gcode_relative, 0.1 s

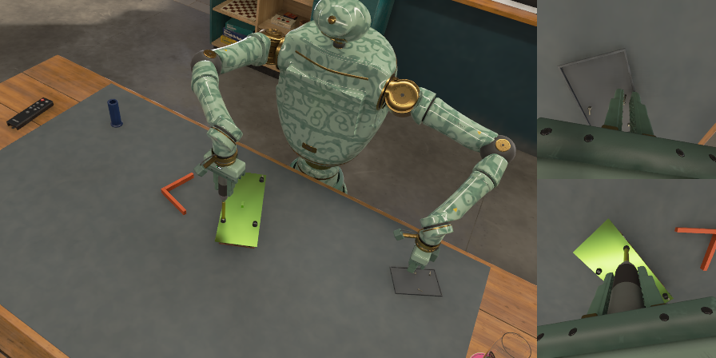R 584 -80 983, -2 0 -100, 0 -100 0, 33. L 363 491 791, 0 0 -100, -100 -6 0, 11. Base. Camera 1310 405 1930, -63 -30 -71, -51 85 9

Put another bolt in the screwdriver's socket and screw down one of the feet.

T1 G91 G1 X0.2 Y0.3 Z-0.9 A0.0 B0.0 C0.0 S23.4
